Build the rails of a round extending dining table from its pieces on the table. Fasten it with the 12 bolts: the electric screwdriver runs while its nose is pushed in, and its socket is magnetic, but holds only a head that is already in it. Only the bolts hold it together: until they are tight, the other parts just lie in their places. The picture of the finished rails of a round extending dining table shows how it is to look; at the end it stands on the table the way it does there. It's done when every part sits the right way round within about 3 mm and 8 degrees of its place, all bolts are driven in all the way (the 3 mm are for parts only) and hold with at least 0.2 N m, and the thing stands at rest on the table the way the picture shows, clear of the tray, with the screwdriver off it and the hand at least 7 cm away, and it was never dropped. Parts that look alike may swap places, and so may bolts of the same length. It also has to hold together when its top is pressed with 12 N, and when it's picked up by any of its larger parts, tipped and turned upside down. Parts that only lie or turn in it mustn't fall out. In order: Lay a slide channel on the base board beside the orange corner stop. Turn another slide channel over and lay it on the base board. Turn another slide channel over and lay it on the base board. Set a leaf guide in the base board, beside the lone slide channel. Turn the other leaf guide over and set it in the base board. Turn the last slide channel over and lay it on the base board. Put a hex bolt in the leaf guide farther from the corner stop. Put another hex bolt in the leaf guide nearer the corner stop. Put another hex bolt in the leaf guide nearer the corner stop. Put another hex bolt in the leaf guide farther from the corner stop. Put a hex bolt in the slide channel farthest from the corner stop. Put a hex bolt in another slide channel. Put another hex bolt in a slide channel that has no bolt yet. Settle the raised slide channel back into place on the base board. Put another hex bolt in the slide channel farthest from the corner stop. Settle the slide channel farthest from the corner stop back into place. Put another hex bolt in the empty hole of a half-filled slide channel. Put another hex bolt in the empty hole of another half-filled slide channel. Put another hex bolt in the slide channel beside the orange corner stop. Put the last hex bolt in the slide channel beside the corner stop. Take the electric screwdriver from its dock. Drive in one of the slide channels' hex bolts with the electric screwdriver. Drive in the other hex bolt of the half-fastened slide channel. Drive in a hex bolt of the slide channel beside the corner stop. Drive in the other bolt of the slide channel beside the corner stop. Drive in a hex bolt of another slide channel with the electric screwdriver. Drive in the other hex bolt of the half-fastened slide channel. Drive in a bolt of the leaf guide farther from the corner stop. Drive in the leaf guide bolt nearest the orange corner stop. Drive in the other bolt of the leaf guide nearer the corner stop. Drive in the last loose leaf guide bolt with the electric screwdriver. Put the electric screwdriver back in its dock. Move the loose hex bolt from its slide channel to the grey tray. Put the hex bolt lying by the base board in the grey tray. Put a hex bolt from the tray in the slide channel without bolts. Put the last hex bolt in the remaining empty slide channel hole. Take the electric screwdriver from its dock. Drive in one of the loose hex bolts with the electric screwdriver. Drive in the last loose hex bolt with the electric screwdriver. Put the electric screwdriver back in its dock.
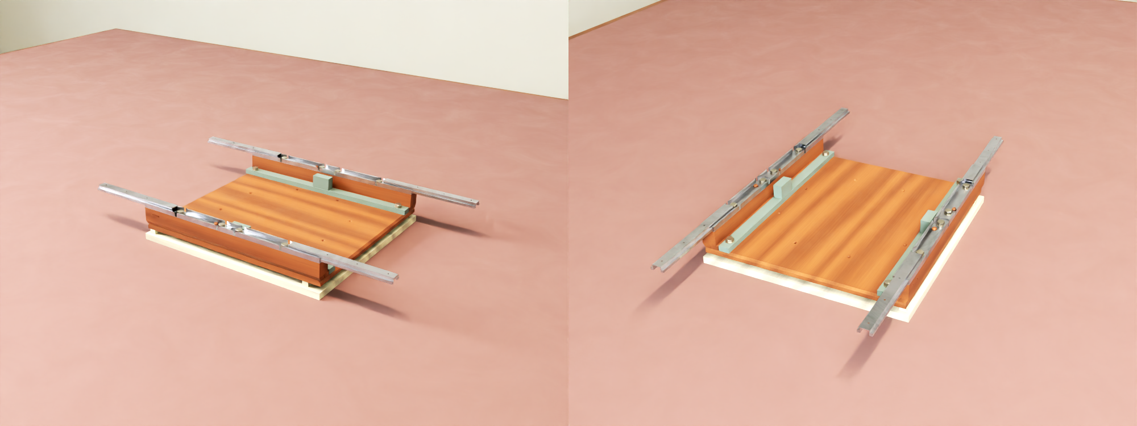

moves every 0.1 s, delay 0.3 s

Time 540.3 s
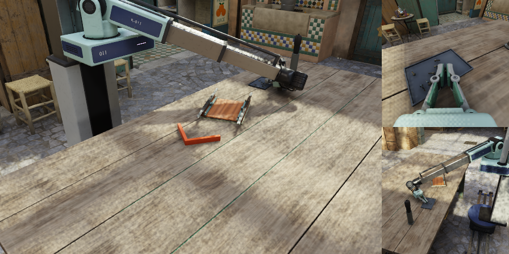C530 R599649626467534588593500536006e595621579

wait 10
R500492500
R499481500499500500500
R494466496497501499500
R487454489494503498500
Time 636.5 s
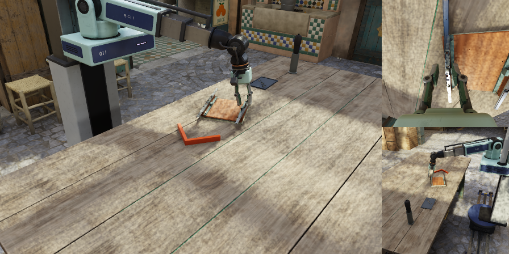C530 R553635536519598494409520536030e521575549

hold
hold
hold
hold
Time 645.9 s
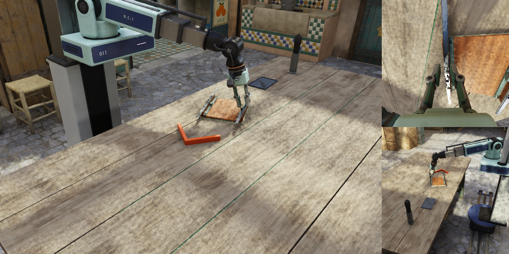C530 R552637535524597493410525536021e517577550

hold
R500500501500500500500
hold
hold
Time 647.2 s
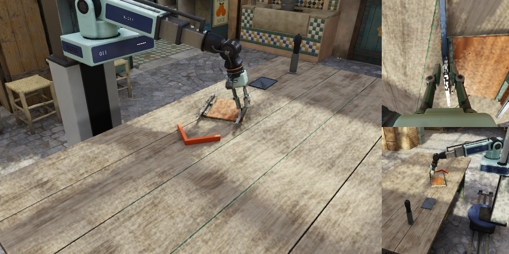C530 R552639535526596492410527535021e515579550

R501505500
hold
hold
R500500500500500500479
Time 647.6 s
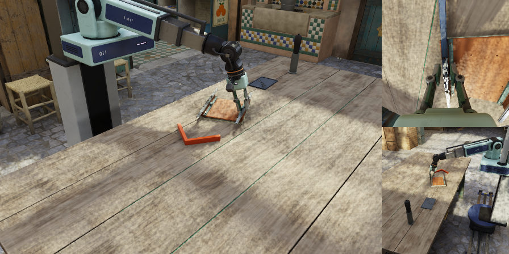C530 R553641535526596492410527535021e516581550

hold
hold
hold
hold
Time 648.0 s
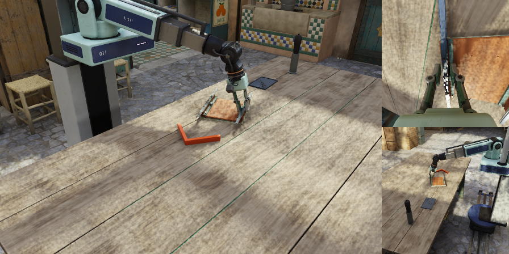C530 R553642535526596492410527535021e516581550

hold
hold
hold
hold
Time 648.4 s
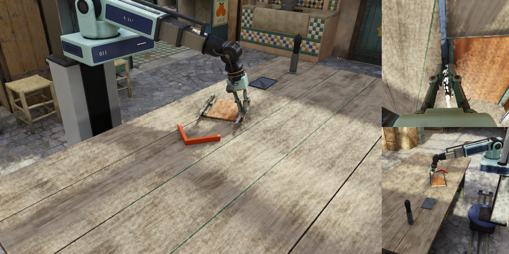C530 R553642535526596492410527535011e516581550

hold
hold
hold
hold
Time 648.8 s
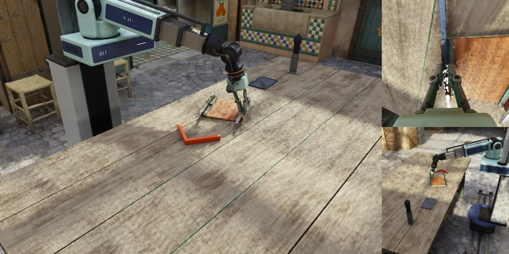C530 R553642535526596492410527535011e516581550

hold
hold
hold
hold
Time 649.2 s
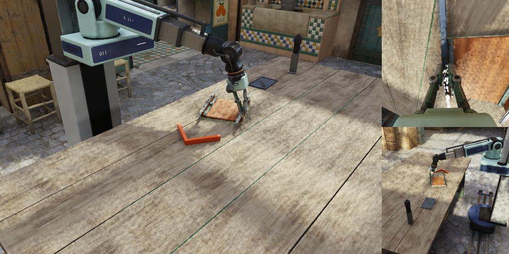C530 R553642535526596492410527535011e516581550

hold
hold
hold
hold
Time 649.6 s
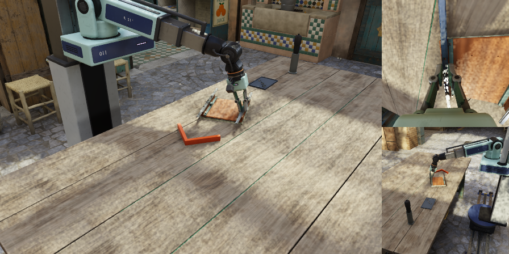C530 R553642535526596492410527535011e516581550

hold
hold
hold
hold
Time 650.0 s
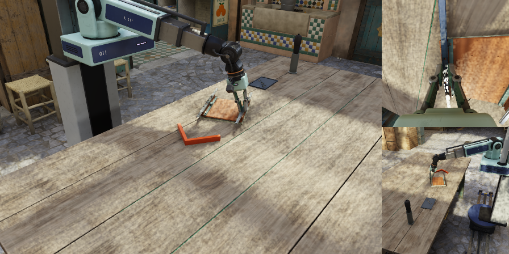C530 R553642535526596492410527535011e516581550

hold
hold
hold
hold
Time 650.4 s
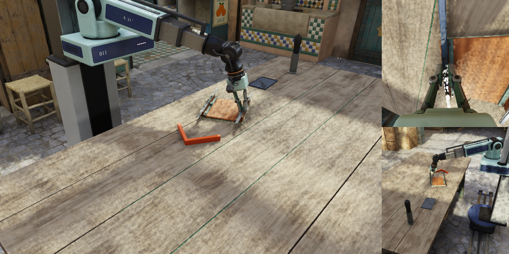C530 R553642535526596492410527535011e516581550

hold
hold
hold
hold
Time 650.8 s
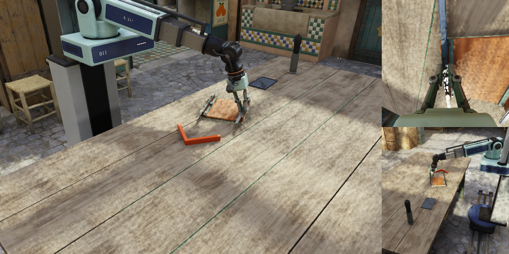C530 R553642535526596492410527535011e516581550

hold
hold
hold
hold
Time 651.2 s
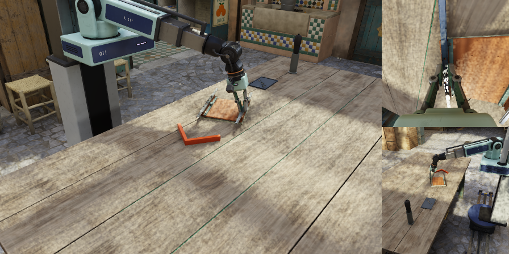C530 R553642535526596492410527535011e516581550

hold
hold
hold
hold
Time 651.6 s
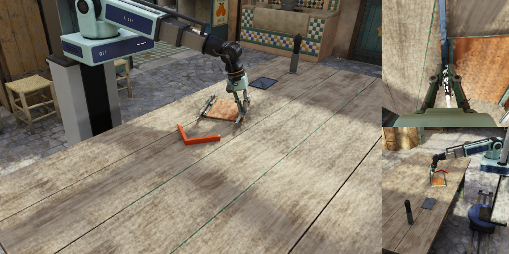C530 R553642535526596492410527535011e516581550

hold
hold
hold
hold
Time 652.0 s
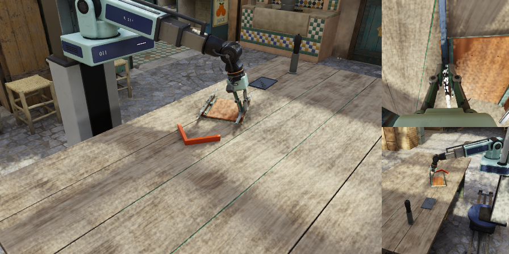C530 R553642535526596492410527535011e516581550

hold
R500498500
R500496500
R500495500
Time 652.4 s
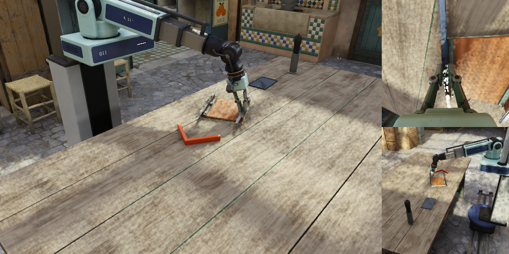C530 R553642535526596492410527535011e516581550

R500494500
R500494500
R500494500
R500495500500500501500
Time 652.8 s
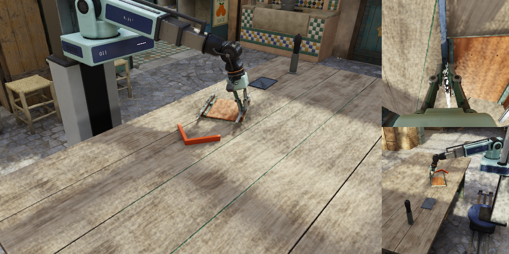C530 R553640535526596492410527535011e516580550

R500496499501500502500
R501497499501500503500
R501499500501499503500
R501500500501499504500
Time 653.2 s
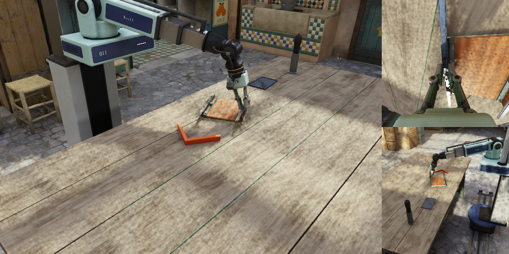C530 R553639535525596492410527535011e516579550

R501500500501499504500
R500500500501499504500
R501499500501499504500
R500500500501500504500
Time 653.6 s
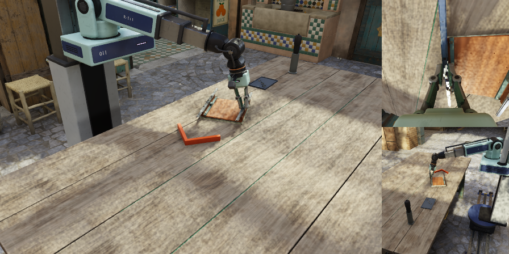C530 R553638535521598494409522535011e519578549

R501500499501500504500
R501500499501500504500
R501500500501499504500
R501500500501499504500
